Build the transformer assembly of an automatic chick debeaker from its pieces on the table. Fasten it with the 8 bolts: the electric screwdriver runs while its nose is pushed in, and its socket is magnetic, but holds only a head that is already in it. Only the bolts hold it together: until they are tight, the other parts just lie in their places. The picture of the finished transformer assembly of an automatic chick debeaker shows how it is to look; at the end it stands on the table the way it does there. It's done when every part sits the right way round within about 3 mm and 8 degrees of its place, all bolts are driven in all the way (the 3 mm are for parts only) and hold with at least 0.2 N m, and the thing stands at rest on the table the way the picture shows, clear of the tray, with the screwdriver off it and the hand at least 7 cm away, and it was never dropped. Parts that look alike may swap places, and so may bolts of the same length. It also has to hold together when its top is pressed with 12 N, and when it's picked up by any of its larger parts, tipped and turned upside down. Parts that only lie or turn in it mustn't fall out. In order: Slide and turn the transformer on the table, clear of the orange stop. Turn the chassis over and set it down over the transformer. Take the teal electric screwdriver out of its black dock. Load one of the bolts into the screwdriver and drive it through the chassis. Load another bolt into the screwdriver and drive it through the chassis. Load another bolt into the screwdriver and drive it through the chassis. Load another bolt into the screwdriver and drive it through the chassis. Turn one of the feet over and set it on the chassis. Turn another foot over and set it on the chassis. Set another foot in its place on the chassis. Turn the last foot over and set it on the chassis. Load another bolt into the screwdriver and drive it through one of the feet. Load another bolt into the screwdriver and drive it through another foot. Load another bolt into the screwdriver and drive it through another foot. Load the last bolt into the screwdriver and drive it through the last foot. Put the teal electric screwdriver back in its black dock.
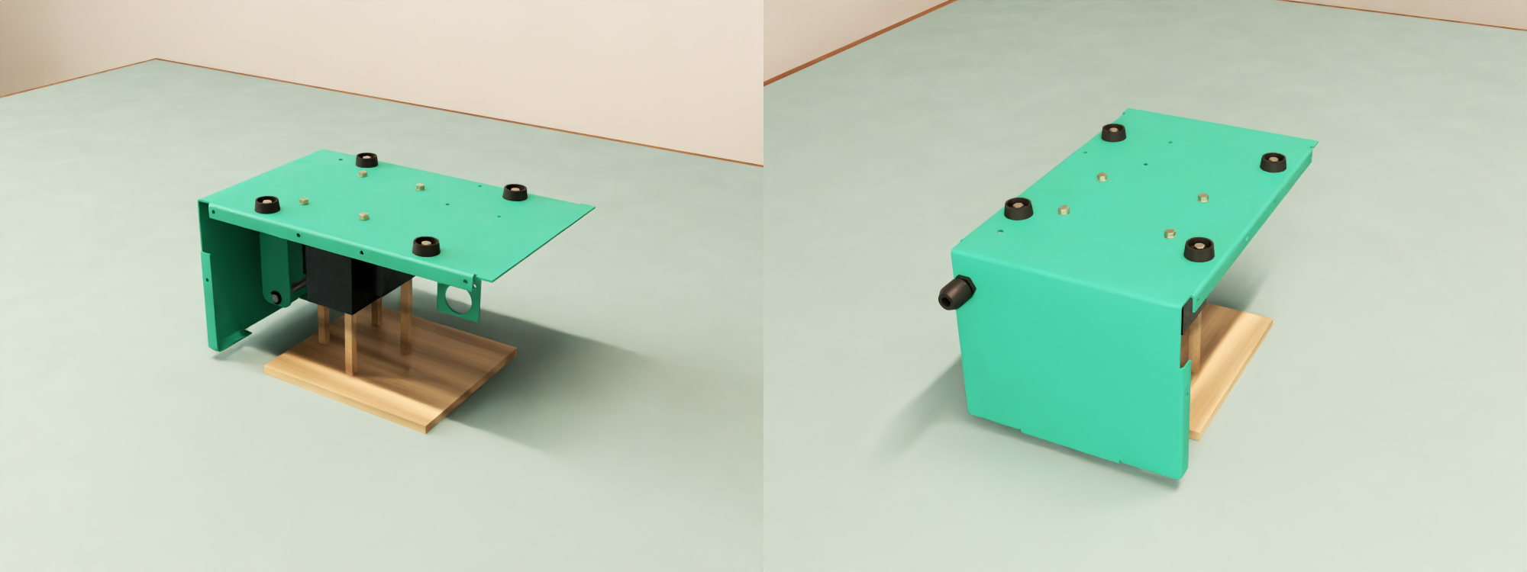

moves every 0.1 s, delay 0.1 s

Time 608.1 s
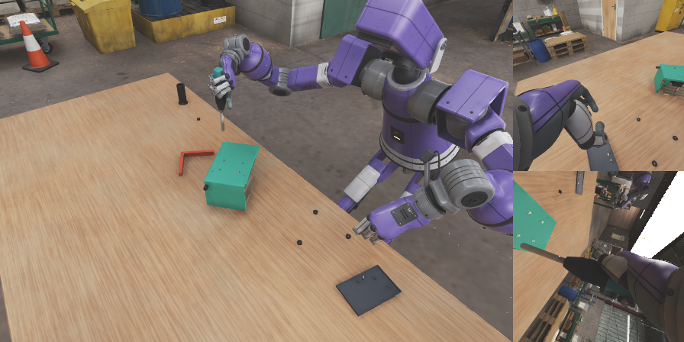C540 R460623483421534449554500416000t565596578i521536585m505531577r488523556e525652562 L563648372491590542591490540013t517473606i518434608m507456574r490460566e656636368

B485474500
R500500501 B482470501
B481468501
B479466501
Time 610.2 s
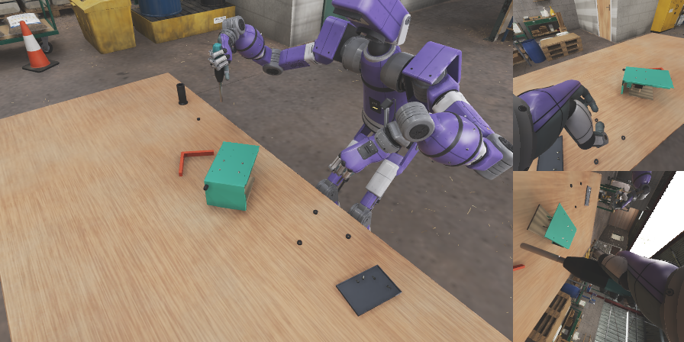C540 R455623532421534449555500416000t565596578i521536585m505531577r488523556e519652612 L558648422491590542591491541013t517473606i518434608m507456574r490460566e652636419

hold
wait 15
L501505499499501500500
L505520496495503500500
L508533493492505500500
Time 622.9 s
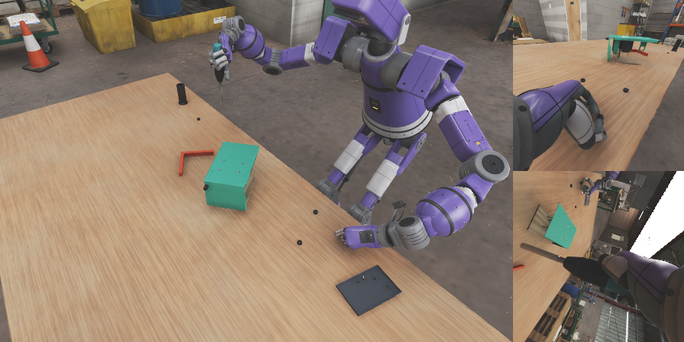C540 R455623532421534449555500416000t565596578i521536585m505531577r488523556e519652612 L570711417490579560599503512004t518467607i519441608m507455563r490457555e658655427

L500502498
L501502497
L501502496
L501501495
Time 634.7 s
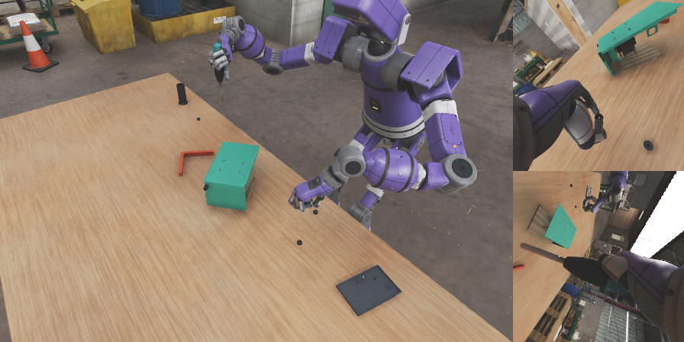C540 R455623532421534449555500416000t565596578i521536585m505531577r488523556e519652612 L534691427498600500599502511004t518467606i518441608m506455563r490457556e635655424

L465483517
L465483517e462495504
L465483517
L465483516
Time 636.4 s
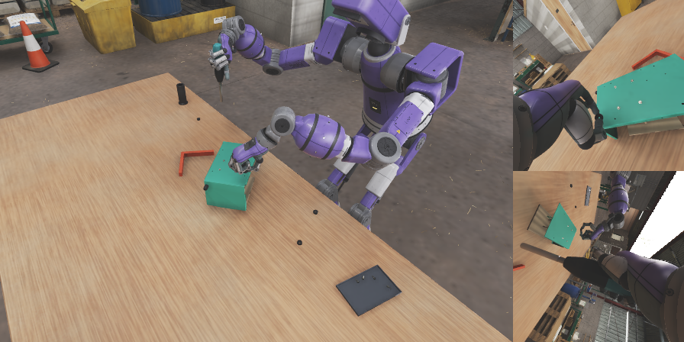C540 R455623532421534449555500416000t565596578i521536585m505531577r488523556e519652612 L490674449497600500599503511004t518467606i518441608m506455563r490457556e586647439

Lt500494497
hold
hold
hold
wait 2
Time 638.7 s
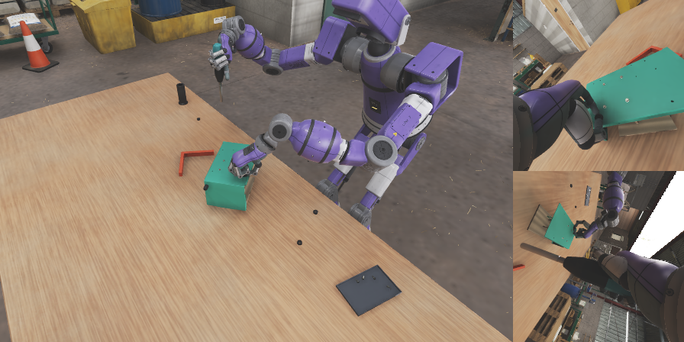C540 R455623532421534449555500416000t565596578i521536585m505531577r488523556e519652612 L489682453497600500599503511004t517467606i518441608m506455563r490457556e586652442

hold
hold
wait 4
L500499499
L500498498
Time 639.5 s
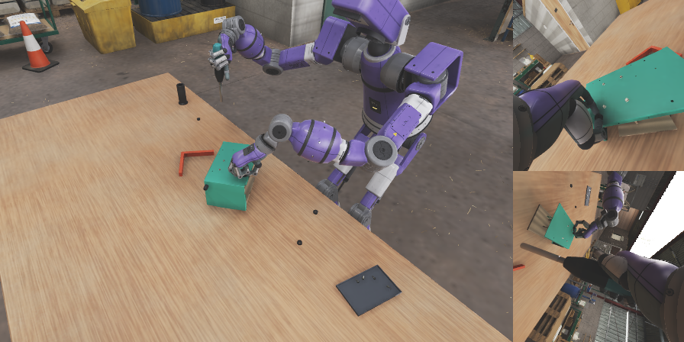C540 R455623532421534449555500416000t565596578i521536585m505531577r488523556e519652612 L489683454497600500599503511004t517467606i518441608m506455563r490457556e586652442

hold
hold
L500501500
L500502500
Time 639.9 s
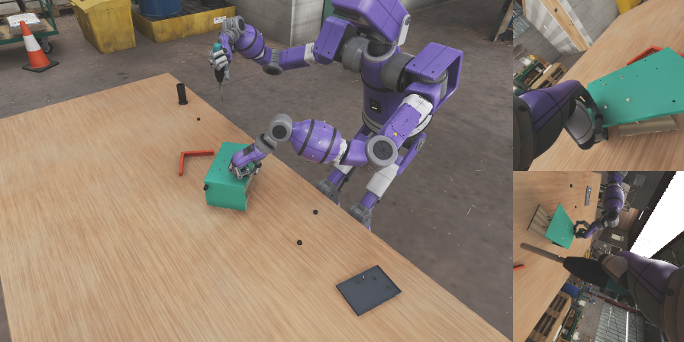C540 R455623532421534449555500416000t565596578i521536585m505531577r488523556e519652612 L489682453497600500599503511004t517467606i518441608m506455563r490457556e586651442

L500502500
hold
hold
hold
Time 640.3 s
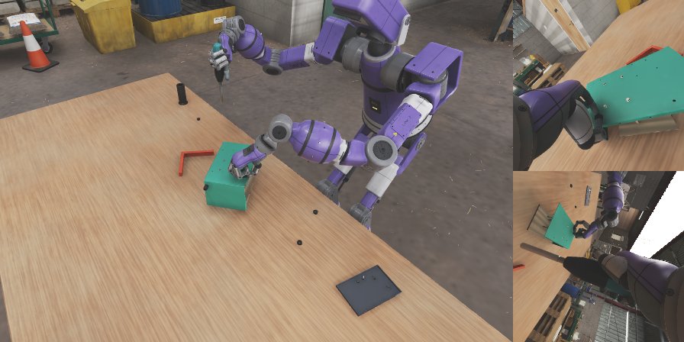C540 R455623532421534449555500416000t565596578i521536585m505531577r488523556e519652612 L489683453497600500599503511004t517467606i518441608m506455563r490457556e586652442

hold
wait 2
Lt500496498i501505498
Lt500499499i500502499
L500500500t500501500i500499500
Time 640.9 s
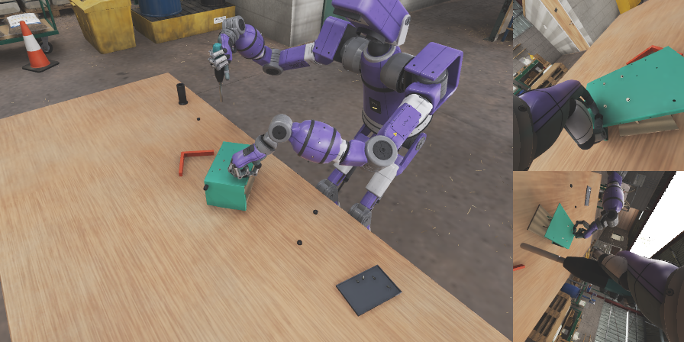C540 R455623532421534449555500416000t565596578i521536585m505531577r488523556e519652612 L489683453497600500599503511004t517467606i518441608m506455563r490457556e586652442

Lt500502500
Lt500503501i500498500
Lt500503501i500497500
Lt500505501i499494500m500500502r500501502
Lm500501506r500501505
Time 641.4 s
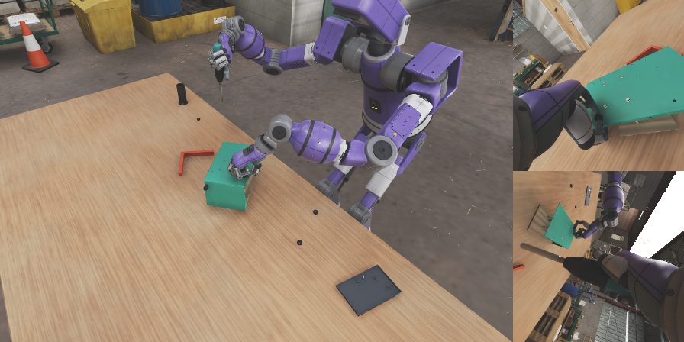C540 R455623532421534449555500416000t565596578i521536585m505531577r488523556e519652612 L489683453497600499599503511008t517470607i518438608m506455563r490457556e586652442

Lt500503500m500500506r500501505
Lm500500506r500501506
Lt500500499m500500505r500501505
Lm500501505r500501504
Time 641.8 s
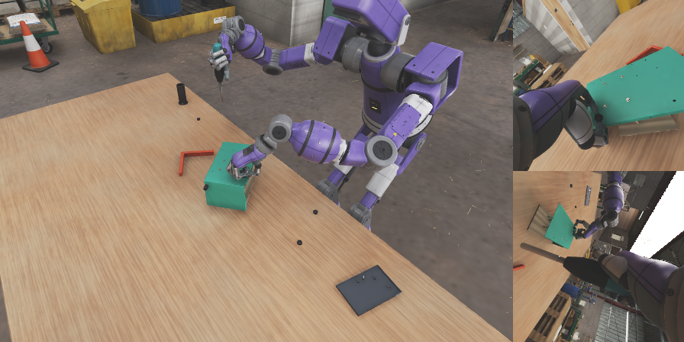C540 R455623532421534449555500416000t565596578i521536585m505531577r488523556e519652612 L489683453497600500599503511014t517473607i517434608m506456570r490459562e586652442

Lr500501503
hold
Lr500500501
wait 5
L500498500
L500491499e499492497
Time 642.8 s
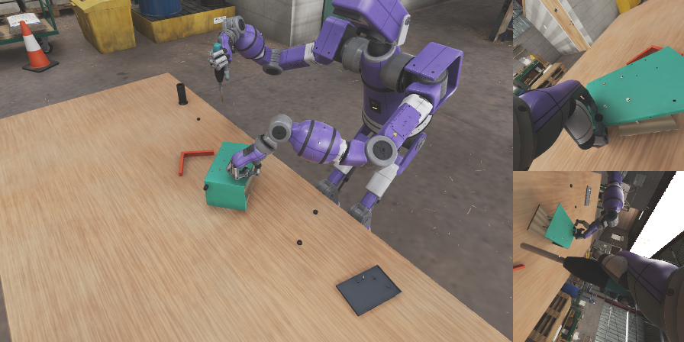C540 R455623532421534449555500416000t565596578i521536585m505531577r488523556e519652612 L489683453497600499599503511013t517473606i517433608m506457574r490460566e586652442

L501484497
L503481491
L504481487
L503488491
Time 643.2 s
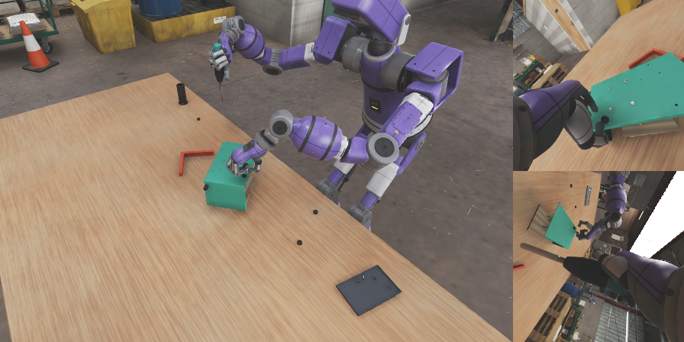C540 R455623532421534449555500416000t565596578i521536585m505531577r488523556e519652612 L489677451497600499599503511013t517473606i517433608m506457574r490460566e586648440

L501496497
hold
hold
hold
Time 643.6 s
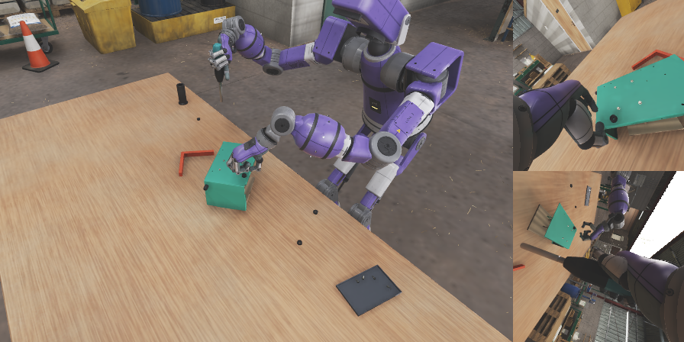C540 R455623532421534449555500416000t565596578i521536585m505531577r488523556e519652612 L490674449497600500599503511013t517473606i517433608m506457574r490460566e586646439

hold
hold
hold
hold
hold
hold
L500500500
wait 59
B501498500
B503492500
B506484500
B510477500
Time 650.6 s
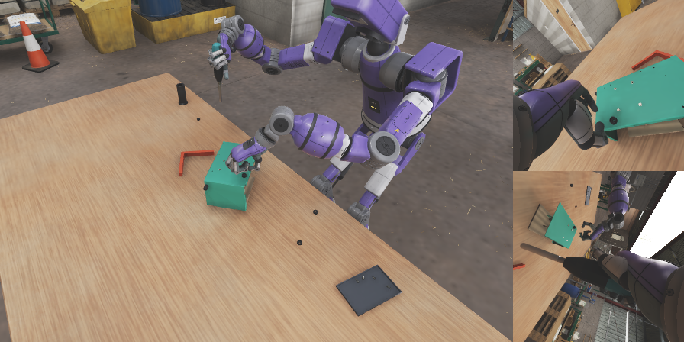C540 R454623533421534449555500416000t565596578i521536585m505531577r488523556e518652613 L488674450497600500599503511013t517473606i517433608m506457574r490460566e585646440

B512472500
B513469500
B512471500
B510475500
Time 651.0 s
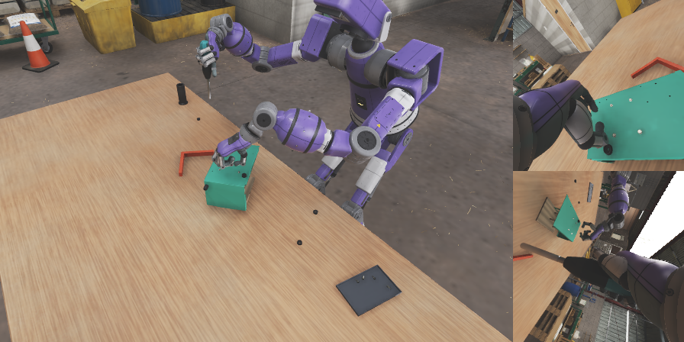C540 R441624540421534449555500416000t565596578i521536585m505531577r488523556e507652619 L476674457497600500599503511013t517473606i517433608m506457574r490460566e574646446

B508481500
B505488500
hold
hold
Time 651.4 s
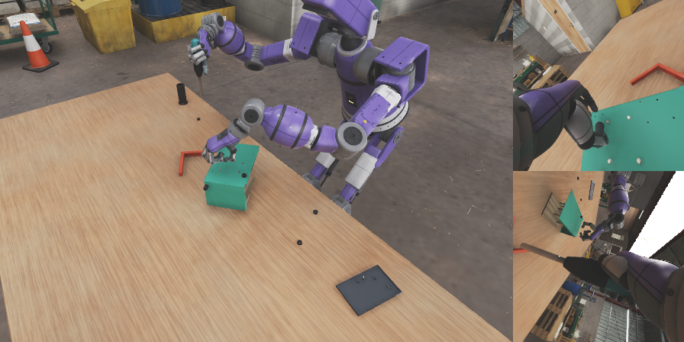C540 R434624544421534449555500416000t565596578i521536585m505531577r488523556e499652624 L469674461497600499599503511013t517473606i517433608m506457574r490460566e566646451

hold
hold
hold
hold
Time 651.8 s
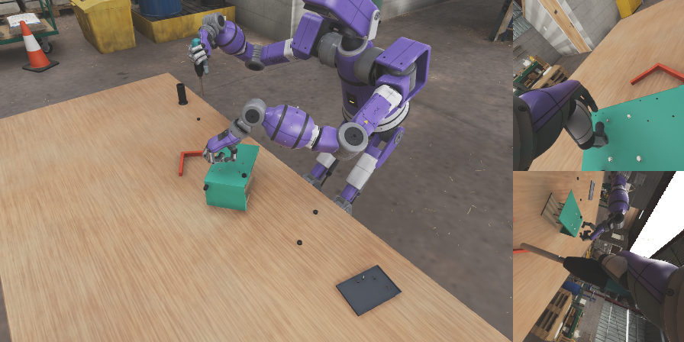C540 R435623544421534449555500416000t565596578i521536585m505531577r488523556e499652624 L469674461497600499599503511013t517473606i517433608m506457574r490460566e566646451

hold
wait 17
L501500500
L513499496
L531498490
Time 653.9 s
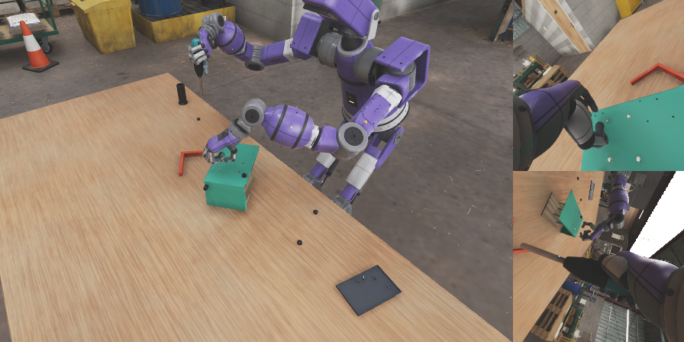C540 R435623544421534449555500416000t565596578i521536585m505531577r488523556e499652624 L470674461497600499599503511013t517473606i517433608m506457574r490460566e566647451

L541499485
L543499484
L541499485
L540498486
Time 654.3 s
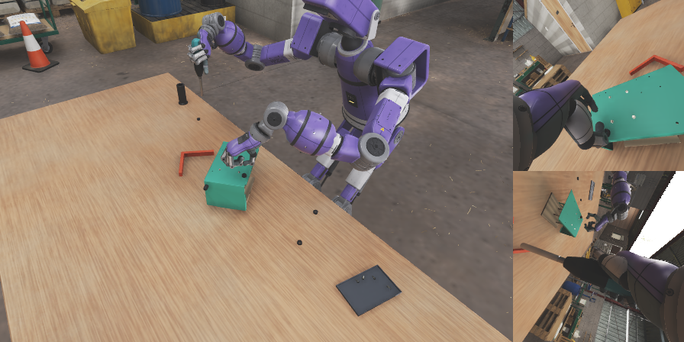C540 R435623544421534448555500416000t565596578i521536585m505531577r488523556e499652624 L487673454496600499599504511013t517473606i517433608m506457574r490460566e580650443

L540498487
L542499487
L543499487e542495488
L543498486
